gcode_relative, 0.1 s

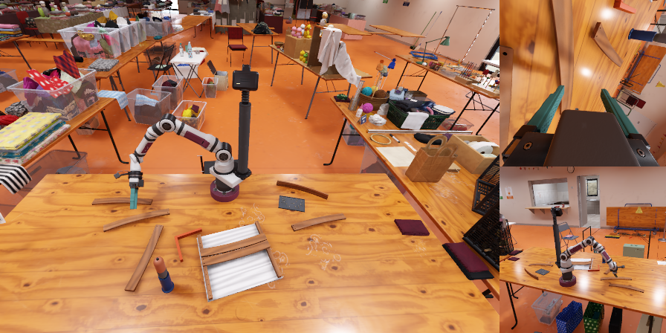R 446 -180 89, 52 53 -67, 29 62 72, 72. Camera 667 728 979, -61 -50 -62, -66 75 5

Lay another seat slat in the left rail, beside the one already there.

G91 G1 X0.1 Y1.1 Z-3.3
